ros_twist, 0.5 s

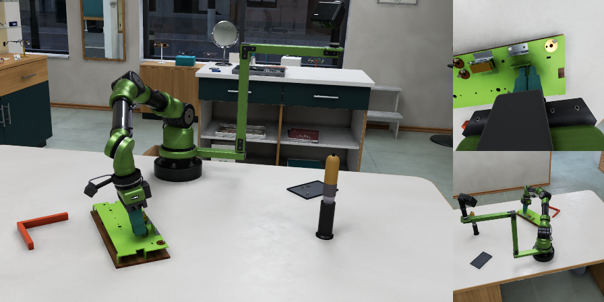R 537 19 53, -10 16 -98, 85 53 0, 6. Camera 1586 345 612, -95 -10 -31, -12 99 4

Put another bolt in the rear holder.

twist: {linear: {x: 0.001, y: -0.001, z: -0.012}, angular: {x: 0.00, y: 0.00, z: 0.00}}
gripper: {position: 0.000}
